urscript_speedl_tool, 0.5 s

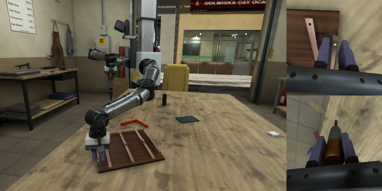R -270 212 1369, -7 98 19, 94 0 35, 30. L -181 433 616, 0 100 -1, -98 0 -18, 21. Base. Camera 1235, 1 25 97, 100 -2 0

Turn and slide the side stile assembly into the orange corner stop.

speedl(in_tool([0.000, 0.000, 0.000, 0.00, 0.00, 0.00]), a=5) # right
rq_move(255) # right
speedl(in_tool([0.000, 0.000, 0.001, 0.00, 0.00, 0.00]), a=5) # left
rq_move(198) # left
set_base([0.000, 0.000, 0.000])
